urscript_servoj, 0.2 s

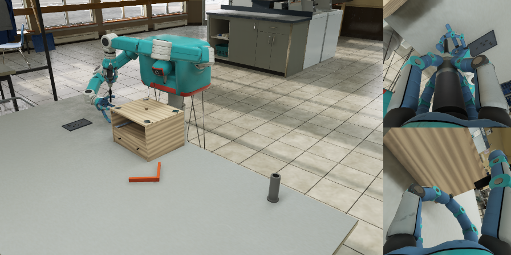R joints 36 46 -51 91 -35 46 162, 438 -84 886, 0 99 -12, 98 2 22, 0, tips 0 -5 110, 76 0 122, 0 6 110, -76 0 122. L joints 106 22 -74 77 -74 84 88, 441 -63 1062, 1 -16 -99, 98 17 -1, 22, tips 0 16 122, 17 0 122, 0 -20 122, -19 0 122. Torso joints 429. Base. Camera 1450 1383 1588, -68 -59 -43, -65 76 0
servoj([0.6276, 0.8040, -0.8902, 1.5800, -0.6082, 0.8097, 2.8189]) # right
rq_move(255) # right
set_thumb([0.000, -0.005, 0.110]) # right
set_index([0.076, 0.000, 0.122]) # right
set_middle([0.000, 0.006, 0.110]) # right
set_ring([-0.076, 0.000, 0.122]) # right
servoj([1.8510, 0.3802, -1.2863, 1.3426, -1.2963, 1.4691, 1.5281]) # left
rq_move(210) # left
set_thumb([0.000, 0.016, 0.122]) # left
set_index([0.017, 0.000, 0.122]) # left
set_middle([0.000, -0.020, 0.122]) # left
set_ring([-0.019, 0.000, 0.122]) # left
set_torso([0.429])
set_base([0.000, 0.000, 0.0000])

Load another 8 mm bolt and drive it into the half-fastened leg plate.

servoj([0.6464, 0.8236, -0.9125, 1.5959, -0.5785, 0.7933, 2.8115]) # right
set_thumb([0.000, -0.002, 0.108]) # right
set_index([0.075, 0.000, 0.122]) # right
set_middle([0.000, 0.000, 0.106]) # right
set_ring([-0.076, 0.000, 0.121]) # right
servoj([1.8528, 0.3810, -1.2849, 1.3425, -1.2950, 1.4708, 1.5281]) # left
rq_move(240) # left
set_thumb([-0.001, -0.009, 0.105]) # left
set_index([-0.018, 0.004, 0.095]) # left
set_middle([-0.003, 0.013, 0.099]) # left
set_ring([0.018, 0.004, 0.093]) # left
set_base([0.000, 0.000, -0.0003])
